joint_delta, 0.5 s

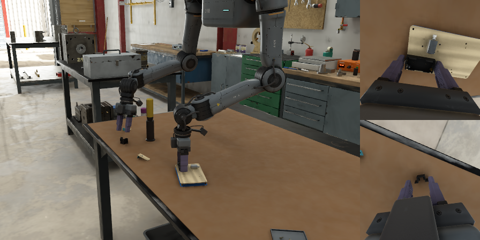R joints -3 11 3 83 -41 -60 6, 430 -266 75, 22 13 -97, 53 -85 0, 40. L joints -9 4 -21 83 -3 -73 3, 329 137 28, 0 0 -100, 36 93 0, 72. Torso joints 627. Base. Camera 944 1218 594, -47 -84 -29, -87 49 1

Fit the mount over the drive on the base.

R522510465440549540476500 L481504505575496444500500 B500500500
